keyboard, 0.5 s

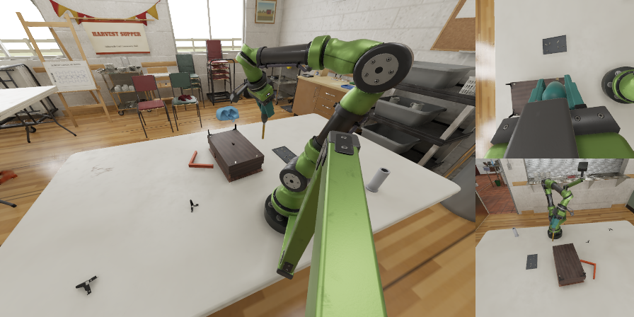R 114 233 623, 38 84 38, 50 16 -85, 39. Camera 561, 0 60 80, 100 0 0

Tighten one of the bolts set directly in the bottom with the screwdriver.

> a98 f38 s23 k10 q5 j2 x10
